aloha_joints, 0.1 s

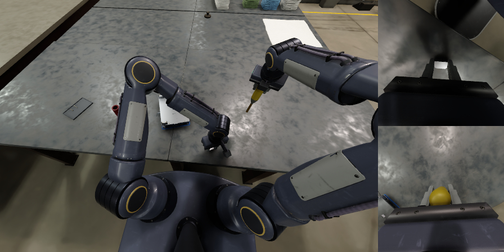R joints -32 16 -27 98 -32 51 44, 515 -252 257, 38 -17 -91, -42 -91 0, 34. L joints -15 64 40 109 -67 57 -57, 319 -80 19, 1 0 -100, -41 91 0, 31. Torso joints 453. Base. Camera 40 6 691, 51 6 -86, 11 -99 0
[-0.266, 1.110, 0.690, 1.895, -1.164, 0.997, -0.996, 0.29, -0.563, 0.280, -0.479, 1.712, -0.551, 0.883, 0.773, 0.31, 0.453, 0.000, 0.000, 0.000]

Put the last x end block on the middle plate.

[-0.267, 1.112, 0.688, 1.895, -1.167, 0.995, -1.001, 0.18, -0.564, 0.278, -0.479, 1.711, -0.551, 0.886, 0.773, 0.00, 0.454, 0.000, 0.000, 0.000]
